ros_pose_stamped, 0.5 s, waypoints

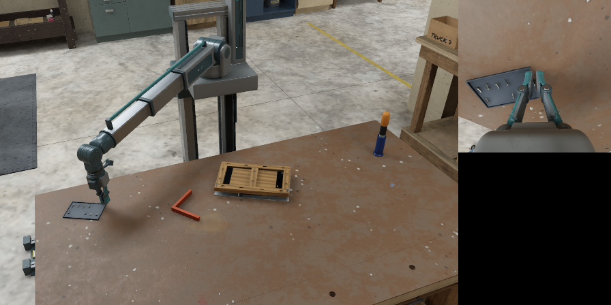R 654 -639 41, -1 7 -100, 57 82 6, 6. Base. Camera 2134 -568 1209, -79 25 -56, 31 95 -2
pose: {position: {x: 0.6538, y: -0.6394, z: 0.0409}, orientation: {x: -0.297, y: -0.954, z: -0.034, w: 0.014}}
gripper: {position: 0.0062}
base: {forward: 0.0000, left: 0.0000, turn_left: 0.000}

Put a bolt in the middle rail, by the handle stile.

pose: {position: {x: 0.6807, y: -0.4405, z: 0.0610}, orientation: {x: -0.484, y: -0.838, z: -0.231, w: 0.101}}
gripper: {position: 0.0060}
base: {forward: 0.0000, left: 0.0001, turn_left: 0.000}
